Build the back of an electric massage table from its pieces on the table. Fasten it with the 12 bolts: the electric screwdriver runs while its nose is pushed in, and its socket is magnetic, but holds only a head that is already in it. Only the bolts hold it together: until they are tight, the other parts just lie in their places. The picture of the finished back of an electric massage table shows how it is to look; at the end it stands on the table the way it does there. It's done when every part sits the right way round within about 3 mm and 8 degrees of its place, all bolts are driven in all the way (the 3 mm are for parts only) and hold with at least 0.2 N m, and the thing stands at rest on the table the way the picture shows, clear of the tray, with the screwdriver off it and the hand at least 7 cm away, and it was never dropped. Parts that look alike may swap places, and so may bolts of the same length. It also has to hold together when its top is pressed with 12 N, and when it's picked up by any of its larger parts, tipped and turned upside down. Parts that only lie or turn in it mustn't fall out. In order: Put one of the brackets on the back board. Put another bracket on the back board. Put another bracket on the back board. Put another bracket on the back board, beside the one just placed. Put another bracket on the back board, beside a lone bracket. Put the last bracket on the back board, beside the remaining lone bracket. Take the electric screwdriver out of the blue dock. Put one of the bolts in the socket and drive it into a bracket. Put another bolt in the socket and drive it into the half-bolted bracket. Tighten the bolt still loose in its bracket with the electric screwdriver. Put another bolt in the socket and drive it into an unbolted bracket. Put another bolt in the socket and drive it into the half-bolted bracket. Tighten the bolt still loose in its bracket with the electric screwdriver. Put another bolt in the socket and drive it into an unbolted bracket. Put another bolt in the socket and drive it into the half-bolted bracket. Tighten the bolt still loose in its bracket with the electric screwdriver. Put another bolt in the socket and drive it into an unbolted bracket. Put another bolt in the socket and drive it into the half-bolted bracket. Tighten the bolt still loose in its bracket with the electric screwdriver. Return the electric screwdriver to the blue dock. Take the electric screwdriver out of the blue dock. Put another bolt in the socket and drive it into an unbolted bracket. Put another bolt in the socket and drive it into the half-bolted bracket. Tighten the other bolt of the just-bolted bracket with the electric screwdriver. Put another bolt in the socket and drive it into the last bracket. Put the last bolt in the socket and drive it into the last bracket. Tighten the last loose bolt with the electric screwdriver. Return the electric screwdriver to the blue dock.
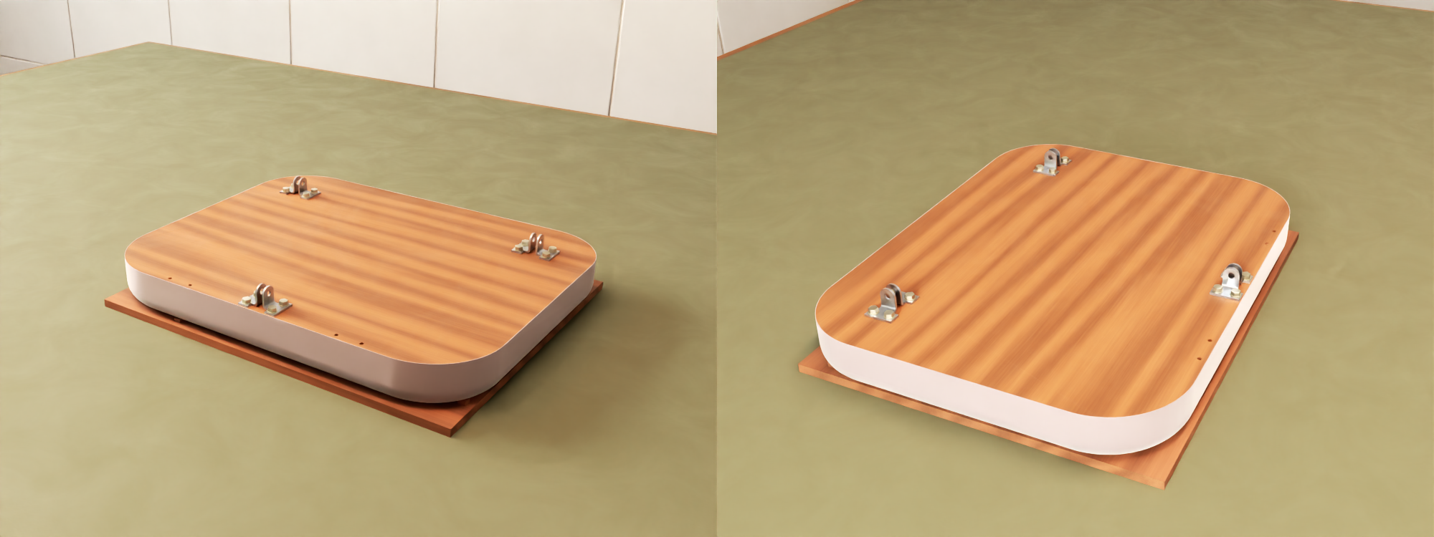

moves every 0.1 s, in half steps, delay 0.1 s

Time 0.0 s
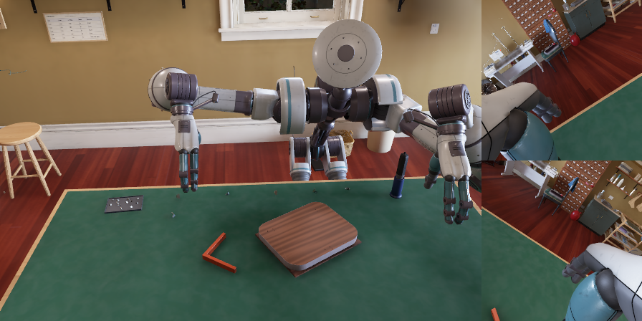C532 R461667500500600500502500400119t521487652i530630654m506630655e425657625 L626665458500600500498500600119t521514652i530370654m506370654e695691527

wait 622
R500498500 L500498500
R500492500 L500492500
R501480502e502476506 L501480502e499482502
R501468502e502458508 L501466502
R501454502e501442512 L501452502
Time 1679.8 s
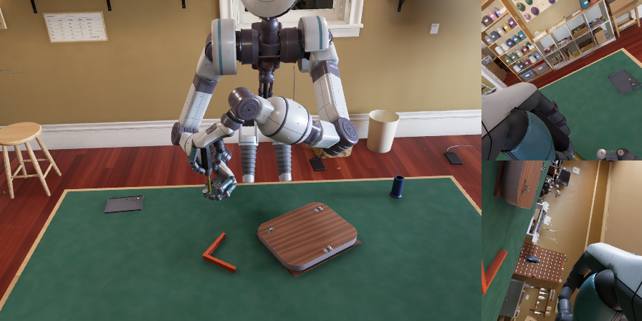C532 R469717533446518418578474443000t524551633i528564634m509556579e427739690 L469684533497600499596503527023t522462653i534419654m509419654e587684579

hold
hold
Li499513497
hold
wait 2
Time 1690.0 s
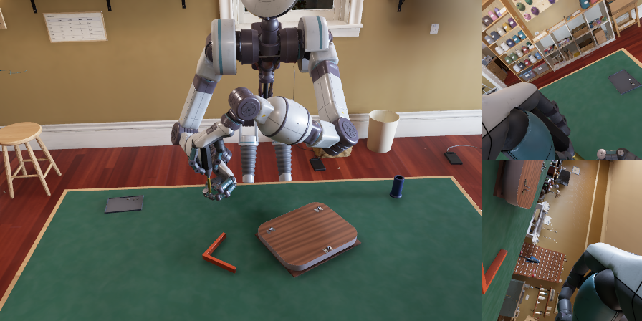C532 R469717533446518418578474443000t524551633i528564634m509556579e427739690 L469684533497600499596503528023t521462653i534419655m509419654e587684579

hold
hold
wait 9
Li497514495
hold
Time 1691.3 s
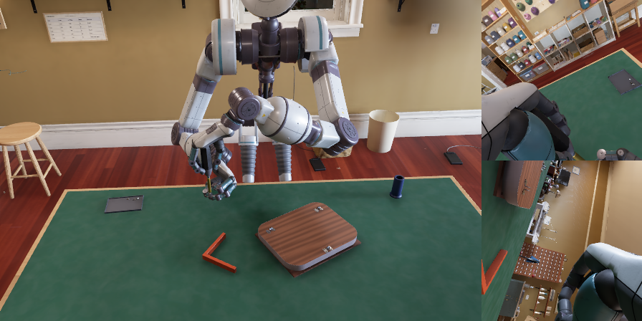C532 R469717533446518418578474443000t524551633i528564634m509556579e427739690 L469684533497600499596503527023t521462653i534419655m509419654e587684579

hold
Lt503474491
hold
hold
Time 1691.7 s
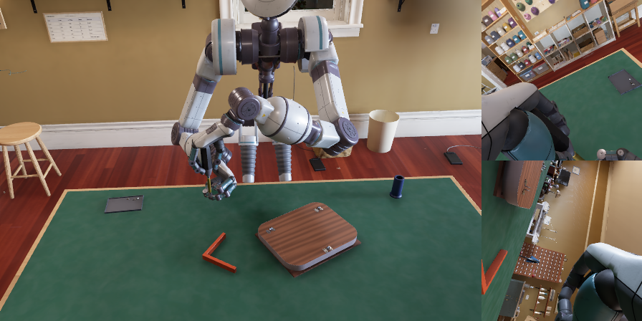C532 R469717533446518418578474443000t524551633i528564634m509556579e427739690 L469684533497600499596503528023t521462653i533419654m509419654e587684579

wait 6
Lt502474491
hold
hold
hold
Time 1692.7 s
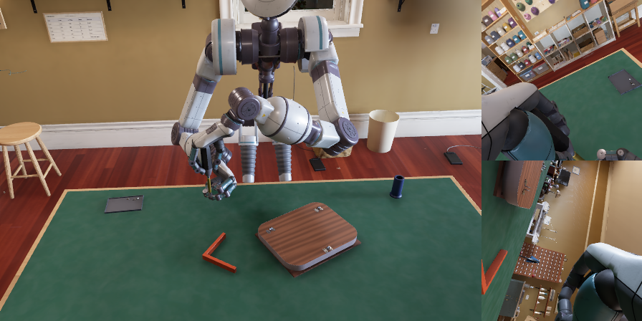C532 R469717533446518418578474443000t524551633i528564634m509556579e427739690 L469684533497600499596503528023t521462653i533419654m509419654e587684579

hold
hold
hold
hold
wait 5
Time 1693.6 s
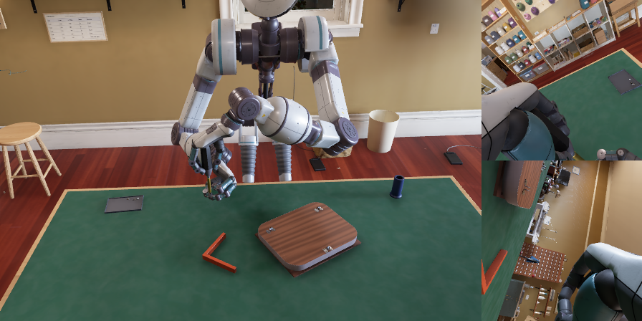C532 R469717533446518418578474443000t524551633i528564634m509556579e427739690 L469684533497600499596503527023t521462653i533419654m509419654e587684579

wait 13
Lm500512495
hold
hold
hold
hold
hold
